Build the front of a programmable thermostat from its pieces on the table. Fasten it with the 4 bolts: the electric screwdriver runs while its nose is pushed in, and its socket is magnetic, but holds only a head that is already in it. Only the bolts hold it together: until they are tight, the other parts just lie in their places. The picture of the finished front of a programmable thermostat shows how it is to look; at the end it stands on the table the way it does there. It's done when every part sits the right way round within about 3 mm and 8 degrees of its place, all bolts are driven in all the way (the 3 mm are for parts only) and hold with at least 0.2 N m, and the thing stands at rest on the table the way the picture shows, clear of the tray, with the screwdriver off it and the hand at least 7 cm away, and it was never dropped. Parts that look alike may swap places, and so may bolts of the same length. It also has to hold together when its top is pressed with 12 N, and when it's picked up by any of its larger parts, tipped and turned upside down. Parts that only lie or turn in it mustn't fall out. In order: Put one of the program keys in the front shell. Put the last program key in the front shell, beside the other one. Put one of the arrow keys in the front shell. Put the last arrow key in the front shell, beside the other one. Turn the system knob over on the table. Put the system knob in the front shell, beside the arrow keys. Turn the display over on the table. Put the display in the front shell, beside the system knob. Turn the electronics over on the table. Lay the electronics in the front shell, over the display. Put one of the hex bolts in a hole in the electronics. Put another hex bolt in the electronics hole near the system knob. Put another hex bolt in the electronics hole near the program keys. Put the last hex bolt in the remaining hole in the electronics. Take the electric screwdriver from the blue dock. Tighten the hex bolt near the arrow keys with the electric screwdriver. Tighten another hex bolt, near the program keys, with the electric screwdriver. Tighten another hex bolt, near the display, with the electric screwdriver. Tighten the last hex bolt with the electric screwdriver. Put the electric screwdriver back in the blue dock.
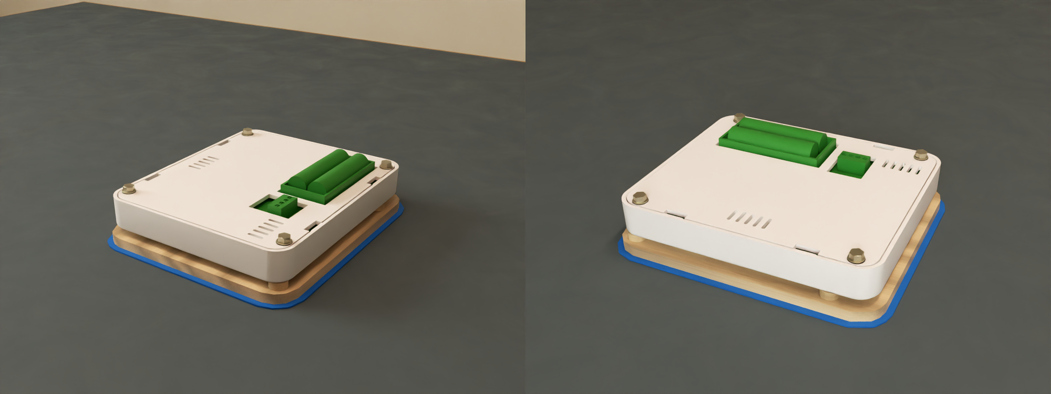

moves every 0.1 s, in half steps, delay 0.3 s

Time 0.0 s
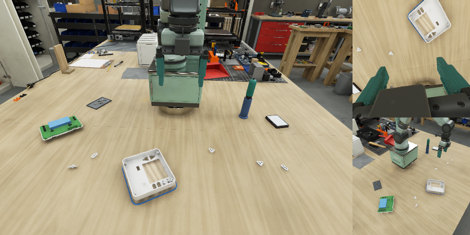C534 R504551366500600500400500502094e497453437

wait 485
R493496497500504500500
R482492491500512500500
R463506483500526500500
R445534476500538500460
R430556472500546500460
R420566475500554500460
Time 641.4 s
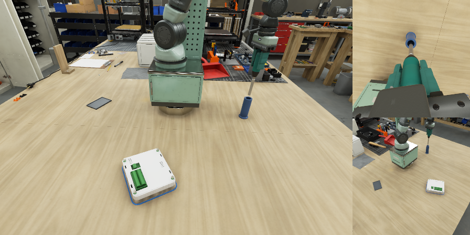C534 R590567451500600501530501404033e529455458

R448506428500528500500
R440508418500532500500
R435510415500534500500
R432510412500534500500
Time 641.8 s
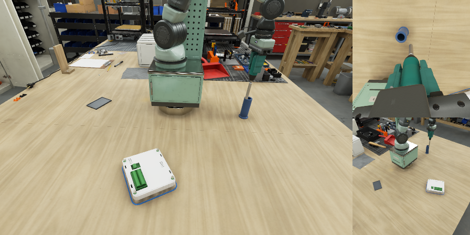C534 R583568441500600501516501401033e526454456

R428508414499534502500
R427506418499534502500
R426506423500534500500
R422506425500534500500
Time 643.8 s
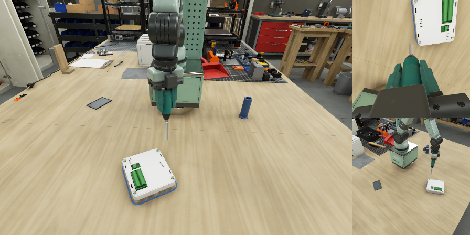C534 R491577378501600500411500454033e498456431

hold
hold
R500498500
hold
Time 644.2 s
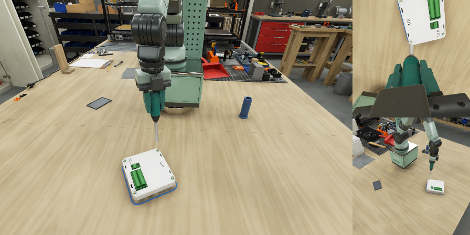C534 R484578376501600500408501461033e494458429

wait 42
R500502500
R500518500
R502534501
R500538503
R499528502
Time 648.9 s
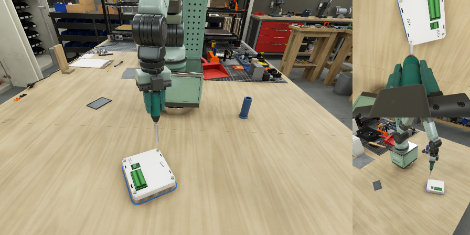C534 R484579376501600500408501460033e494458428

R500514500
R500504500
hold
hold
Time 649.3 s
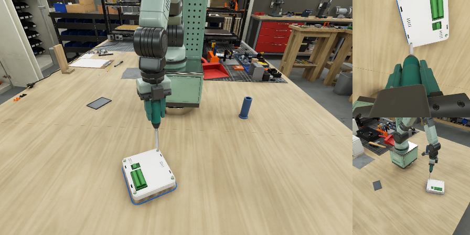C534 R484586376501600500408501460033e494461423

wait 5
R500502500
R498506499
R498510499
R501510498
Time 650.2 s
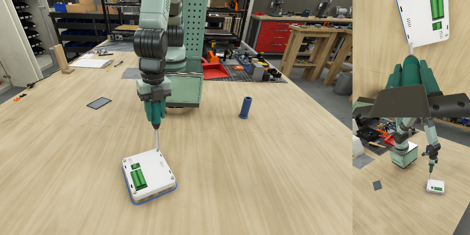C534 R485586376501600500408501460033e494461423

R500510500
R502510501
R500508500499500502500
hold
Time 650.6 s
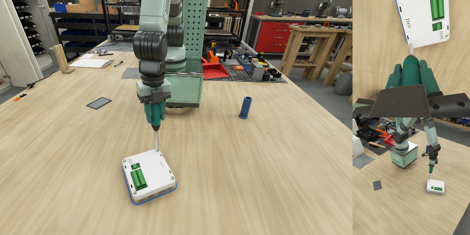C534 R484588376500600500408501461033e494462422

hold
R500506500
R500508500
hold
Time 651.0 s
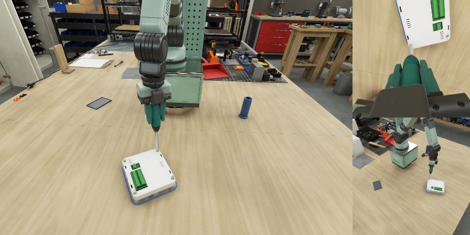C534 R484589376500600500408500460033e494462421

R500508500
hold
hold
R499508502
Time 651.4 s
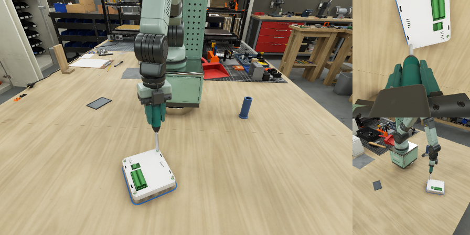C534 R485589376500600500408500460033e494463421

hold
hold
R500508500
hold
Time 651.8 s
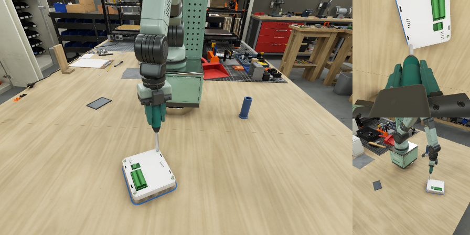C534 R485589376500600500408500460033e494463421

R500508500
hold
R497508500
hold
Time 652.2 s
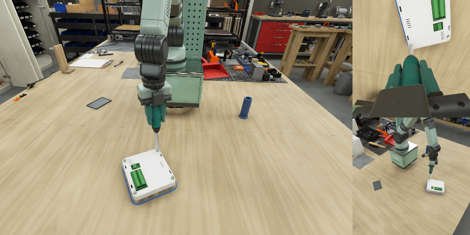C534 R485590376500600500408500460033e494463420

R500508500
R500510500
hold
hold
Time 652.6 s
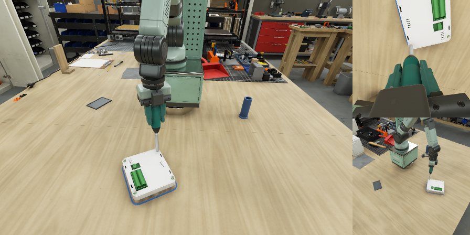C534 R484590376501600500408501460033e494463420

hold
hold
hold
R500508500
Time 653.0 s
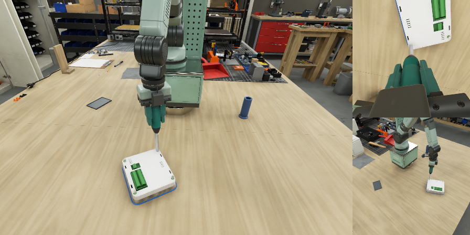C534 R484590376501600500408501460033e494463420

hold
R500508500
hold
R499508502
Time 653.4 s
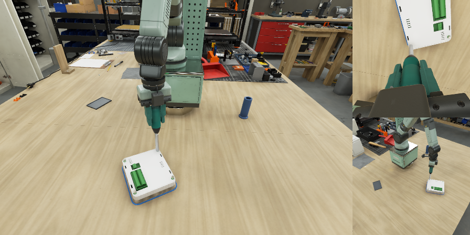C534 R485591376500600500408500460033e494463420

hold
R500508500
R500508500
hold
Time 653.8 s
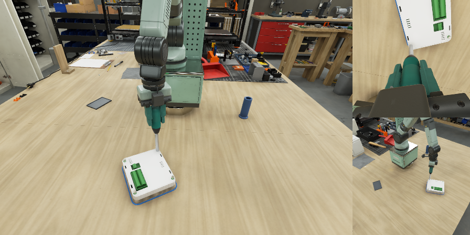C534 R484591376500600500408500460033e494464420

R499510502
hold
hold
hold
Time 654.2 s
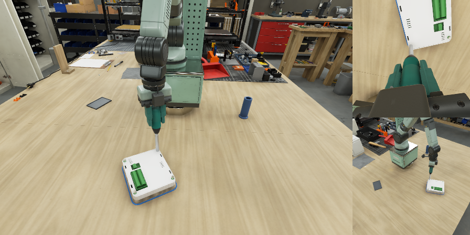C534 R485591376500600500408500460033e494464419

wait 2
Re460504496
hold
R497508500
hold
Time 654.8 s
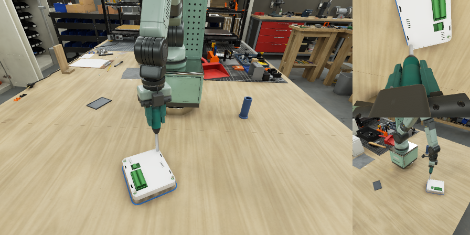C534 R485591376500600500408500460033e494464419

hold
R499502502
R499490502
R499476502
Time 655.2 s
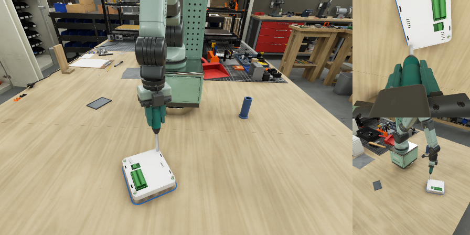C534 R485591376500600500408500460034e488463420

R498462499
R496450486
R492448468
R485462445501500498500
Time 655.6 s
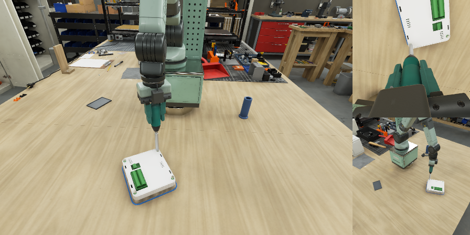C534 R484588376500600500408500460034e488462422

R479482427
R473494415
R474496410
R476498409
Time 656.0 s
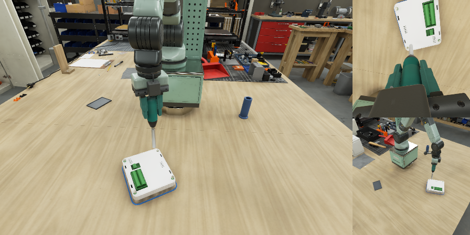C534 R482579368500600501408501460034e488460425

R477498410
R478498416
R480500423
R483500441
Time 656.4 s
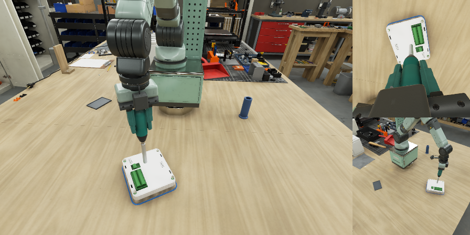C534 R477578349501600501408501460033e485468414

R485498455
R491498473
hold
hold
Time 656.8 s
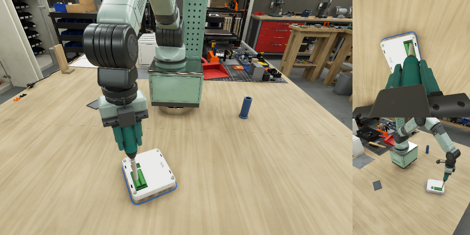C534 R473578334501600501408501460033e483478405

hold
R500498500
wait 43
R500506500
R500524497
R500536497
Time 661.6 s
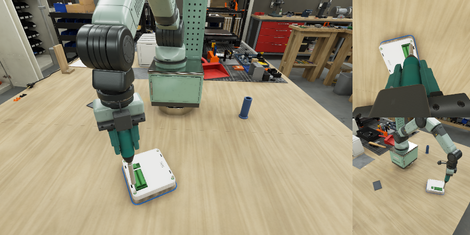C534 R472578332501600500408501460033e482480403

R501534498
R501524498
hold
hold
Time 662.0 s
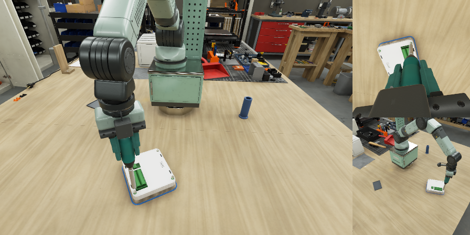C534 R472584331501600500408501460033e482483401

hold
hold
hold
hold
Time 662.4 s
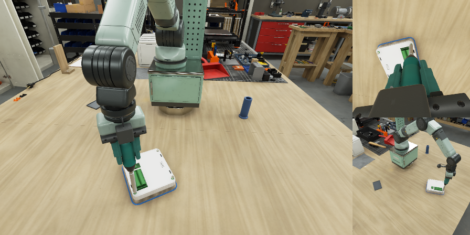C534 R472586331501600500408501460033e482484400

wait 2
R499500502
R499506502
R499512502
R499512502
R499512502
R500514500
hold
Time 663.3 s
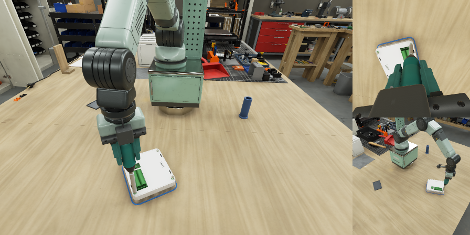C534 R472588332501600500408501460033e482485399

R500508500
R499510502
hold
R502510501
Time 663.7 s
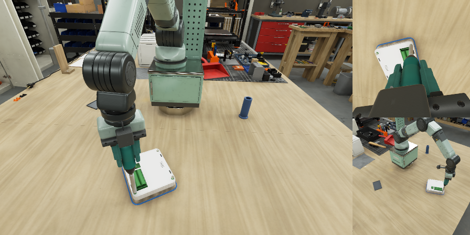C534 R472589331501600500408501460033e482486399

R502510501
R502512501
hold
hold
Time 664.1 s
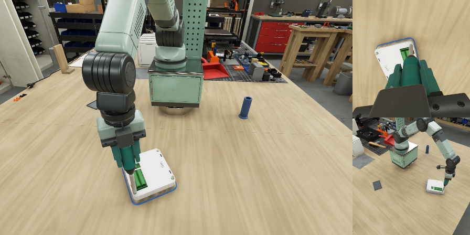C534 R472589332501600500408501460033e481486399

R499510502
R499512502
hold
hold
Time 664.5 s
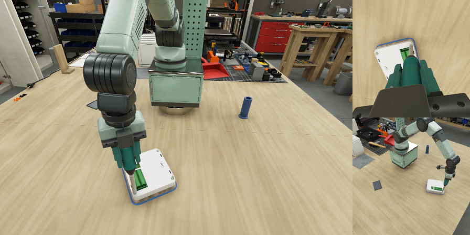C534 R472590332501600500408501460033e482486399

hold
R502512501
hold
hold
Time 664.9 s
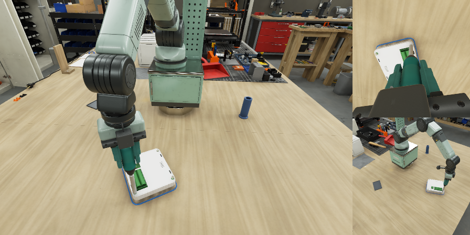C534 R472590332501600500408501460033e481486399

hold
R499512502
hold
hold
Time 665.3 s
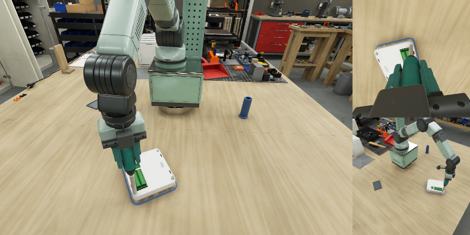C534 R472590332501600500408501460033e482486398

hold
R502512501
hold
hold
